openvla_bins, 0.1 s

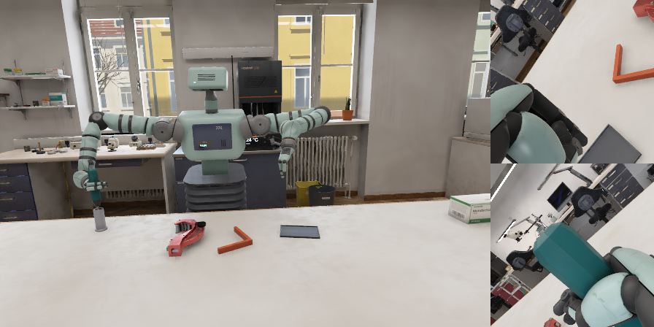R -562 84 1153, 98 -1 -21, -20 32 -93, 0, tips 12 43 99, 17 32 101, 4 31 98. L 153 51 1161, 3 97 22, 29 -22 93, 0, tips 17 -37 68, 14 -41 104, 5 -37 62. Base. Camera 515, -3 -97 -22

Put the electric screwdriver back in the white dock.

128 128 128 128 128 128 0 128 128 128 128 128 128 128 128 128 128 128 128 128 128 128 0 128 128 128 128 128 128 128 128 128 128 128 128
